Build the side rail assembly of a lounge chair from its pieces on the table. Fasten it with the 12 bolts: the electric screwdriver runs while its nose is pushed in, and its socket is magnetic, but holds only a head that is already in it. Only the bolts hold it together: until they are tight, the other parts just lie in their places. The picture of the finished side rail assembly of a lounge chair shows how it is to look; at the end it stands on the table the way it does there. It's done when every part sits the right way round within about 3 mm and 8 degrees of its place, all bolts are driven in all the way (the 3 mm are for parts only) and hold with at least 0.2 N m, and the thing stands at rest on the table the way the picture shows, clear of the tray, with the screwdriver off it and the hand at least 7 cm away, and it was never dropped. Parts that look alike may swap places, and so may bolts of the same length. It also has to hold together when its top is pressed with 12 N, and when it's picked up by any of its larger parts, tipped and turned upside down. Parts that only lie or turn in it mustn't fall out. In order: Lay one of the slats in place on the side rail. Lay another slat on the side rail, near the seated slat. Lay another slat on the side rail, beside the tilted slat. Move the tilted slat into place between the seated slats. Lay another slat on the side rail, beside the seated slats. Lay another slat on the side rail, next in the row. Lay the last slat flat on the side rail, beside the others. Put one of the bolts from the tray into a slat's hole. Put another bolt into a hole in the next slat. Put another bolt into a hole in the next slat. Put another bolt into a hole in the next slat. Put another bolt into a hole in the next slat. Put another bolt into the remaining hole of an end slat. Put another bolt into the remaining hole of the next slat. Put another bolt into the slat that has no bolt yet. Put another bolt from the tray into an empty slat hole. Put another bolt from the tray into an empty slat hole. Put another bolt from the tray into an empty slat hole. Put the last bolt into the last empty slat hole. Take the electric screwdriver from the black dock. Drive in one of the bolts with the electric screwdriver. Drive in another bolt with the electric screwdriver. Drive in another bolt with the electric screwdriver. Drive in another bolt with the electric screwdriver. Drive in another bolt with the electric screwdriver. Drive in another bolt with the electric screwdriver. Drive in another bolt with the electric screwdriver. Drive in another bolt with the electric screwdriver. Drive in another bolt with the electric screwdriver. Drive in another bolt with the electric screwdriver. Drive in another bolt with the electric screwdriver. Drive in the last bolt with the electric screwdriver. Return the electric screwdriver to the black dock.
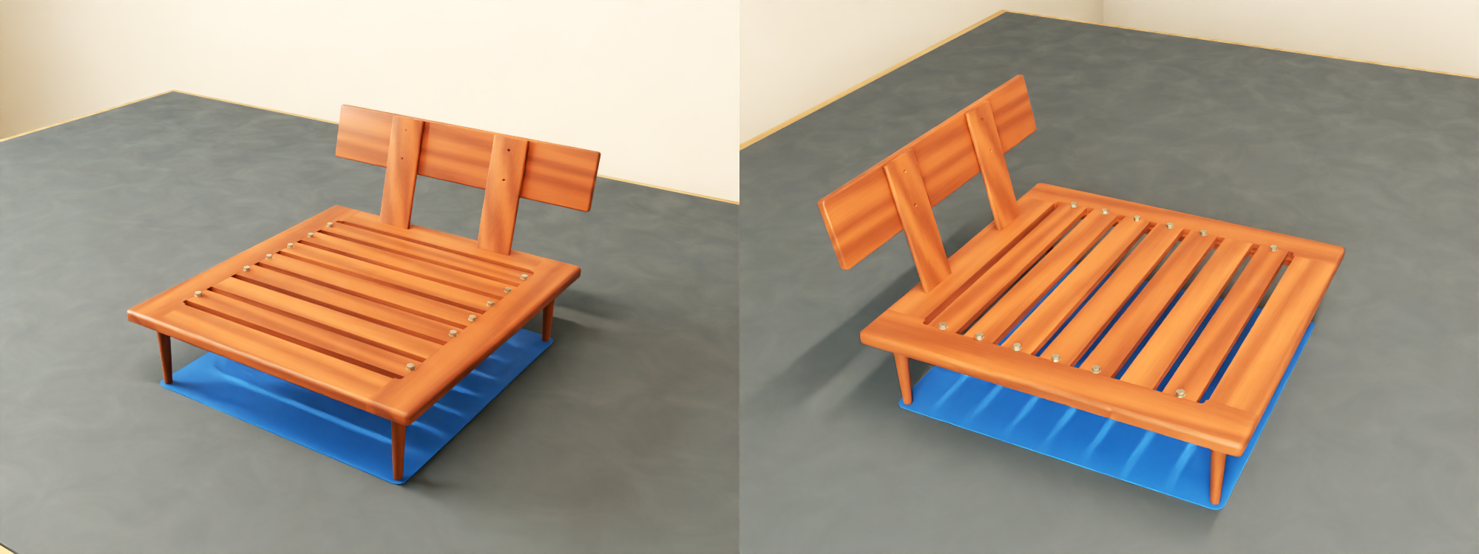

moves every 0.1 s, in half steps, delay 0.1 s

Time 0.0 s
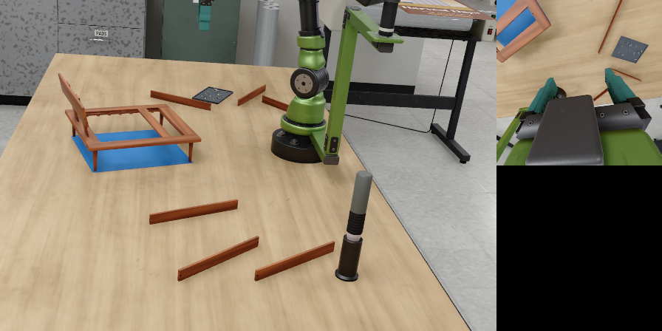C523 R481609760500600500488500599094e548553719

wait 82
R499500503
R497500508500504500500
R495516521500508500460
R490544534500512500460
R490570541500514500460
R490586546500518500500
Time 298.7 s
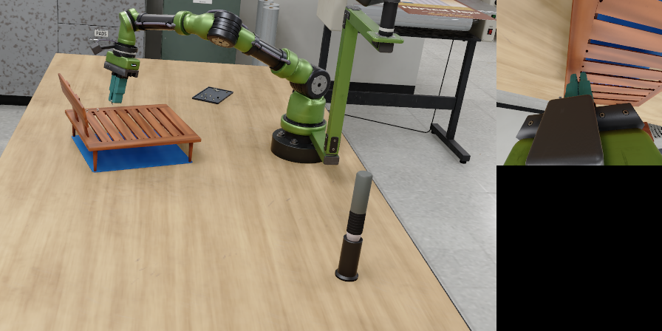C523 R425659714486598485573500431006e499593681

R501502502
hold
hold
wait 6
R496502497
R494508492
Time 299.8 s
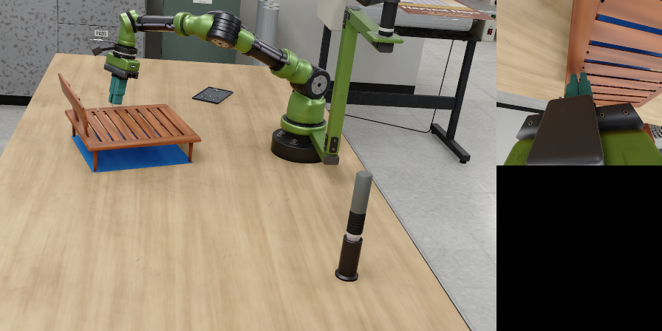C523 R425659714486598486573501431006e498593681

R493510490
R494508492
R495506496
R497504499
R500504500
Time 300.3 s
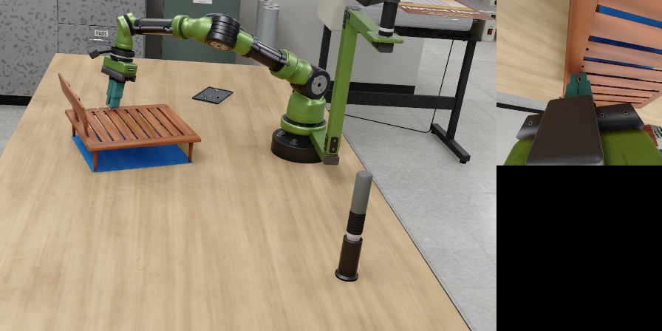C523 R424662712486598486573501431006e498595681

R500504500
hold
R500502500
R502502499
R500504500
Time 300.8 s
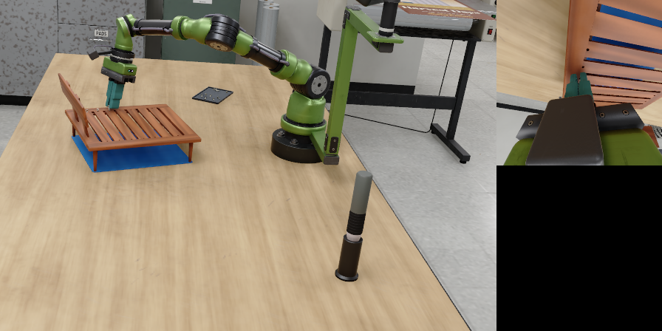C523 R424662712486598486573501431006e498595680

hold
hold
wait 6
R500502500
R500504500498500501514
R500504500498500501505
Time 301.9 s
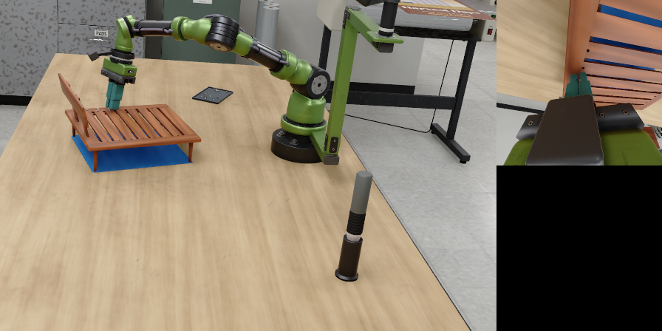C523 R424663712485598485573500431006e497595681

hold
hold
hold
hold
hold
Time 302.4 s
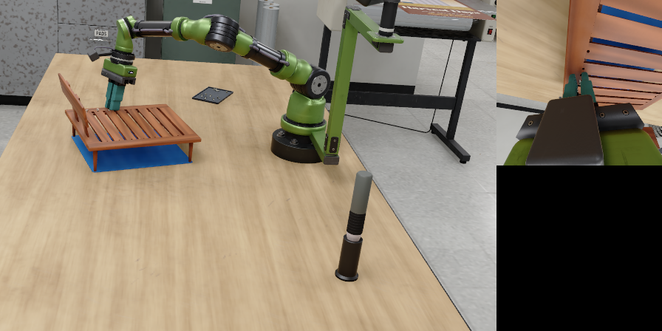C523 R424663712485598485573500431011e497595681

hold
hold
hold
hold
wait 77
R500488500502500499500
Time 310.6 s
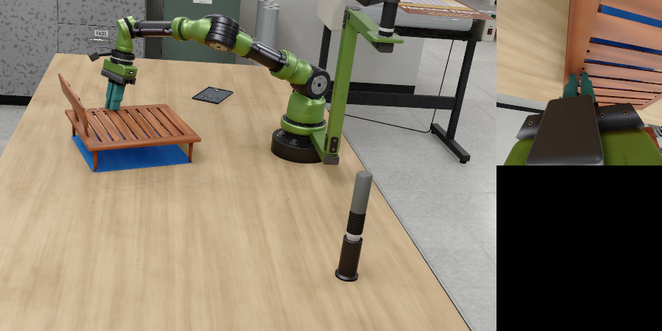C523 R424663712485598485573500431011e497595681

R500472500502504499500
R518464504503512496500
R544464511505522493504
R563470517507530492500
R574478521508534489500e536484461
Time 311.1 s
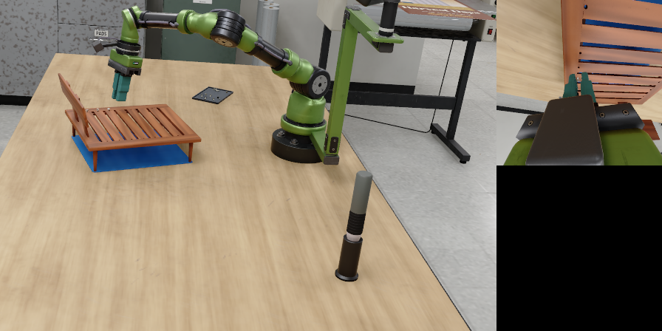C523 R432655714487599491562501421011e503590677

R577486528507536487500
R576492531507536487497
R574496534507536487500
R573498537506536486500
R572498540504534487500
